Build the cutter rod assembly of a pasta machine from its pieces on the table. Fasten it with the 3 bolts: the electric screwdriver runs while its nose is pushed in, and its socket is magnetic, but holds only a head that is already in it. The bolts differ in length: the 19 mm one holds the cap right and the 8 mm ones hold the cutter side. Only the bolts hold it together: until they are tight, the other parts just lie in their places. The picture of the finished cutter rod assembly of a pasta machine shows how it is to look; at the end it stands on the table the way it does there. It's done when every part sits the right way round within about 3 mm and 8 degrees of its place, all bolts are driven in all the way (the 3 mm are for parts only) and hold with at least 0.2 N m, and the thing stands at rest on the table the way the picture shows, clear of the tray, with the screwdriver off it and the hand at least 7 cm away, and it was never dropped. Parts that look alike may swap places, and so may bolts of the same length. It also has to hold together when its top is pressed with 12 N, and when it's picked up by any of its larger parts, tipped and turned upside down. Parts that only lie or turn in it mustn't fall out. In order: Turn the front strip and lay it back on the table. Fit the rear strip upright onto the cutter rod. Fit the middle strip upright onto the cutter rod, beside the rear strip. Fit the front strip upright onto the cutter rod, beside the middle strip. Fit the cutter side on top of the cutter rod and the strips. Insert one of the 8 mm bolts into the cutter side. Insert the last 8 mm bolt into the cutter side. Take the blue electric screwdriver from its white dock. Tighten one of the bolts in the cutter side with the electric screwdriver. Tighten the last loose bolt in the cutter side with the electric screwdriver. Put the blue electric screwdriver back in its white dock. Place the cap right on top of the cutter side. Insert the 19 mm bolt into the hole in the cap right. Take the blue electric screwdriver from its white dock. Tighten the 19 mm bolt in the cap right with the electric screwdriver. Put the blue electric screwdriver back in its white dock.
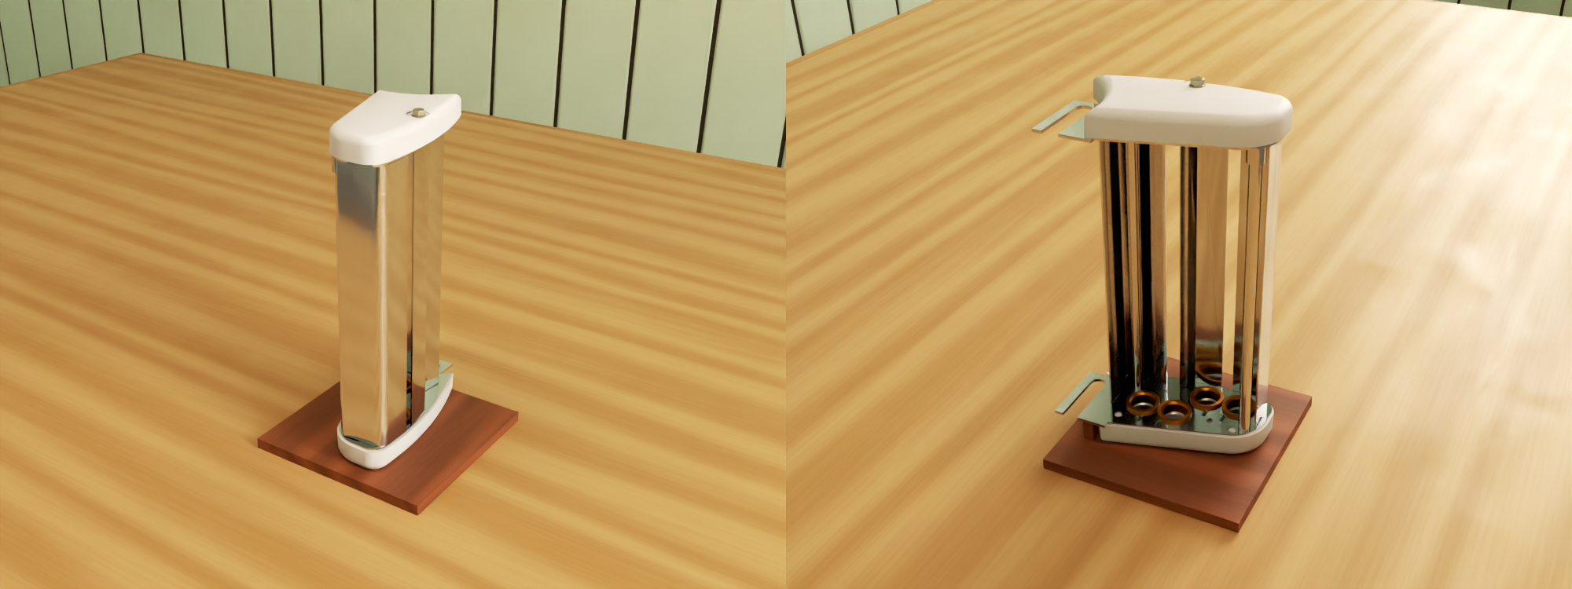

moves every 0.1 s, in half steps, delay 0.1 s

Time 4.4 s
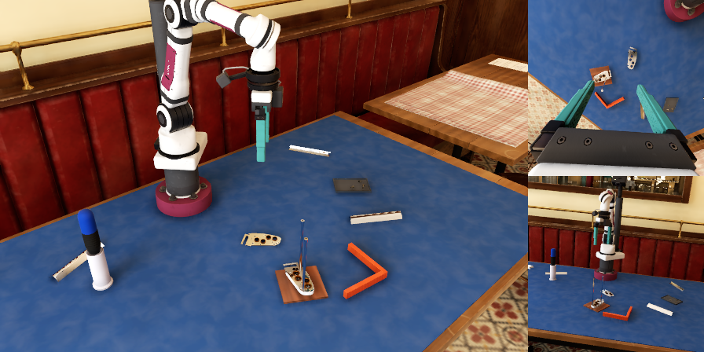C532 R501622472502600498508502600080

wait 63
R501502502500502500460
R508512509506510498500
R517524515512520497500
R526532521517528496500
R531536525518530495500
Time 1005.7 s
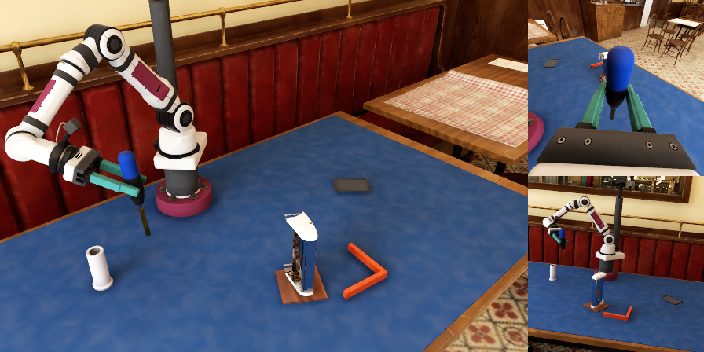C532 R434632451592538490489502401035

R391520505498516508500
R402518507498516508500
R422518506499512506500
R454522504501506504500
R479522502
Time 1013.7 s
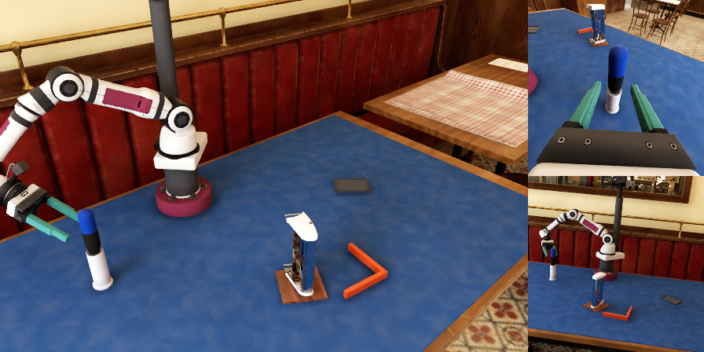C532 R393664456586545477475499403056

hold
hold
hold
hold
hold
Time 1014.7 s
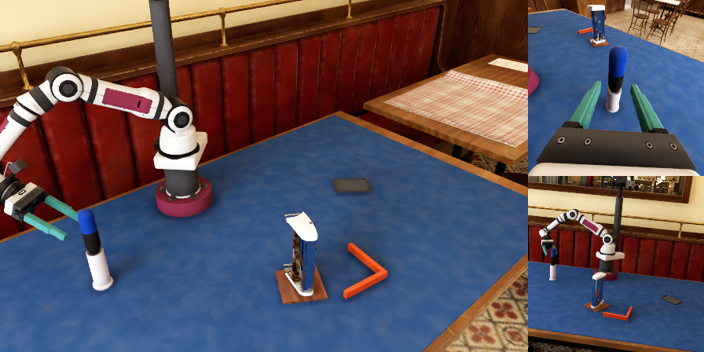C532 R393663456586545477475499403056

done
